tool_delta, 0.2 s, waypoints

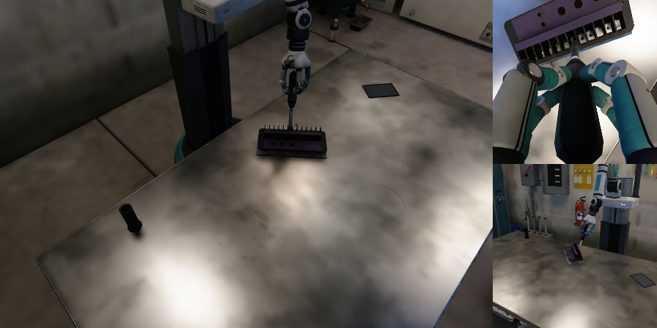R 170 767 1017, -2 94 -35, -20 34 92, 27, tips 0 -20 146, 20 -6 146, 13 19 146, -13 19 147, -19 -6 146. Base. Camera 973, -1 76 65, 100 1 0

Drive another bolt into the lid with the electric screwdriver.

R498510505506501500485t502516492i472519478m479473476r528476475l525505485 B500500500
